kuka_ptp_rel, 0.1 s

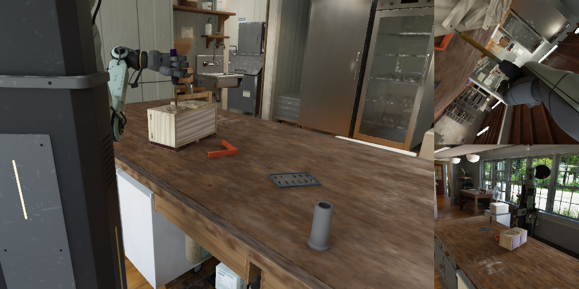R joints -2 21 111 -88 -93 -42, 509 -236 340, -58 -82 -3, 82 -58 -5, 0, tips 44 76 123, 27 48 79, 7 48 78, -13 44 72. Torso joints 590. Base. Camera -622 -312 425, 95 -3 -32, -3 -100 2

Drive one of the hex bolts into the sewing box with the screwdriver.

PTP_REL {A1 -0.17, A2 -0.09, A3 0.07, A4 -0.11, A5 -0.13, A6 0.03}
